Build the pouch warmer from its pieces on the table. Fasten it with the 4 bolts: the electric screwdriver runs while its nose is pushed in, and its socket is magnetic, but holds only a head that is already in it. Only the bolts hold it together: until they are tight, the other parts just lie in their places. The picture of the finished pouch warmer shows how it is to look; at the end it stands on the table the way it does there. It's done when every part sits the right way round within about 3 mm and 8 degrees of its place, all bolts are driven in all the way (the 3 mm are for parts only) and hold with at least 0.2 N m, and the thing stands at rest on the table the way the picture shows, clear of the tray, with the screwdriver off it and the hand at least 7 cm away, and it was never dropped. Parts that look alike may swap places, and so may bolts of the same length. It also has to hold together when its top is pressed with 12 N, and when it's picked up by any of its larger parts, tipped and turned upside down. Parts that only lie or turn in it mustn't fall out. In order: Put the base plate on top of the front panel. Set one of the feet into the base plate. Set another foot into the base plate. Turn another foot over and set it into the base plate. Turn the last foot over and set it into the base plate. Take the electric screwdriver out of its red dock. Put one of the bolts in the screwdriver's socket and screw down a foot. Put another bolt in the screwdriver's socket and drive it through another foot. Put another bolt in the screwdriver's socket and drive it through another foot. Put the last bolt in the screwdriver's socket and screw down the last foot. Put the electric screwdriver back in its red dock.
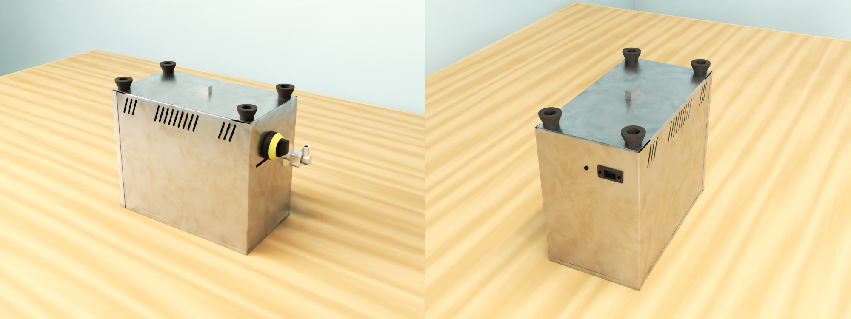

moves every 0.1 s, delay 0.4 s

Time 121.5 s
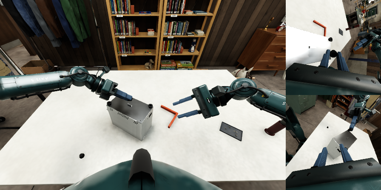C543 R537588322420560502464449578040e627556262 L482593346576566501556436447023e388538295

R554504499497504469500 L481508533496491530500
R553503499497504470500 L482508531496491529500
R550501499498503471500 L483509529496491527500
R539500499498503477500 L489512521497493520500
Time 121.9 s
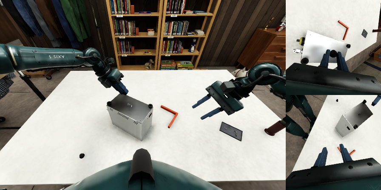C543 R559591321454589503451472583040e629550259 L474596361540591502584464460023e405525305

R527500499499502484500 L494515512499496513500e526514509
R514500499499500491500 L497512505
hold
L501500500500500500500
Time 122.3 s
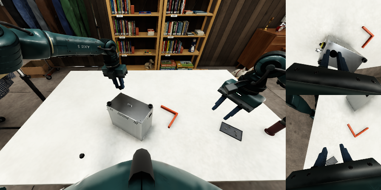C543 R579591320492600501450495586040e629548260 L467599373504600500596496473023e426523312

R499501500500500500500
hold
hold
R500500500
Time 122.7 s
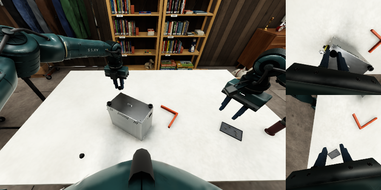C543 R583591320500600500450500587040e629548261 L467601374499600500597501474023e429526313

hold
hold
hold
hold
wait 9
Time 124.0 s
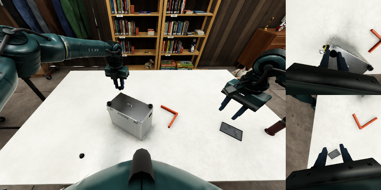C543 R583591320500600500450500587040e629548261 L467601374499600500597501474023e429526313

hold
L500506500
L500513501
L500518501
L500517501
L500513500
L500509500
L500506501
L500504501
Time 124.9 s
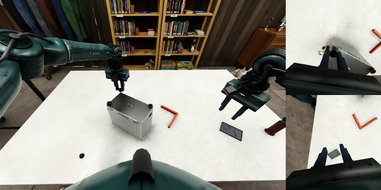C543 R583591320500600500450500587040e629548261 L467607374499600500597501474023e430529314

L500503500
hold
hold
hold
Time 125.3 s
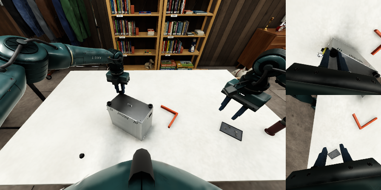C543 R583591320500600500450500587040e629548261 L467610375499600500597501474023e430531314

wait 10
L500501500499500500515
hold
L500500500500500500500
hold
hold
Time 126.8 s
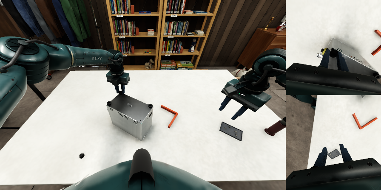C543 R583591320500600500450500587040e629548261 L467611375499600500597501474023e430532314

hold
hold
hold
hold
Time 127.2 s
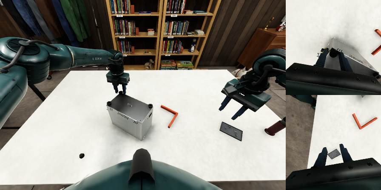C543 R583591320500600500450500587040e629548261 L467611374499600500597501474038e430532314

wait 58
L500492500
L499481499500500500505
L492477490
L484482476
L476490464
L472496458500500500505e451486479
L470501455
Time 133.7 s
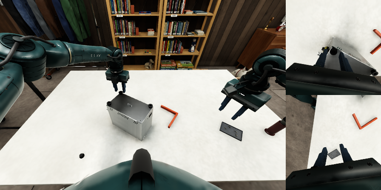C543 R583591320500600500450500587040e629548261 L466605373499600500597501474038e427527313

L470505455499500500497e451500475
L470509456
L470515456e458510473
L472520458e460518473
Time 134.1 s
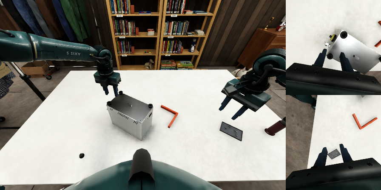C543 R583591320500600500450500587040e629548261 L455602357499600501597501474043e408520305

L474524460
L474528462500500500500e468524473
L475532463
L476533465e474529471
